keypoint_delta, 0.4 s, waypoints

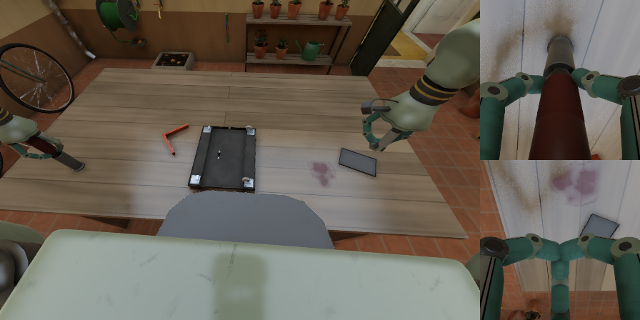R 363 348 272, 0 100 0, 57 0 82, 0, tips 0 -7 132, 6 3 131, -6 4 131. L -702 485 346, -1 100 -1, -62 0 79, 25, tips 0 21 145, 12 -16 144, -20 -5 144. Base. Camera 1366, 0 85 53, 100 0 0

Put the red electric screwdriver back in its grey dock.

R500500500t500504498i495498496m506497496 L500500500497500504503500497t500502500i502498500m498499500 B500500500
